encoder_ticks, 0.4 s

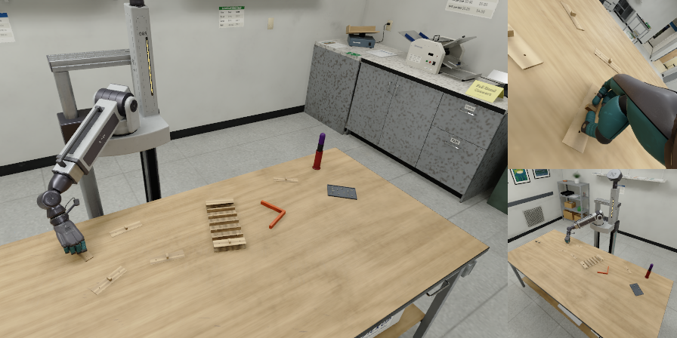R joints 47 66 34 39 -57 -85, 463 -299 766, -3 -1 -100, 95 32 -3, 3, tips 18 32 104, 18 63 105, 7 36 86, -9 31 78, -18 32 70. Torso joints 675. Base. Camera 1597 -279 1815, -69 47 -55, 53 85 6
2587,2803,34,2489,1400,1079,3,18,32,104,18,63,105,7,36,86,-9,31,78,-18,32,70,675,0,0,2048

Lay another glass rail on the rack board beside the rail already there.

2587,2798,35,2490,1404,1075,3,17,32,104,18,64,105,6,36,86,-9,31,77,-17,32,71,675,0,0,2048
